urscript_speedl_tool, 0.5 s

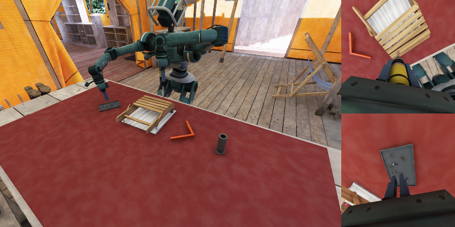R -472 535 968, 19 97 -13, -44 20 88, 9. L -57 350 877, 0 100 1, -23 -1 97, 34. Base. Camera 598, -1 57 82, 100 2 0

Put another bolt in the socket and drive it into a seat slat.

speedl(in_tool([0.044, 0.037, 0.044, -0.36, 0.14, -0.36]), a=5) # right
rq_move(233) # right
speedl(in_tool([-0.084, -0.042, 0.025, 0.00, 0.01, 0.08]), a=5) # left
rq_move(255) # left
set_base([0.000, 0.000, 0.000])
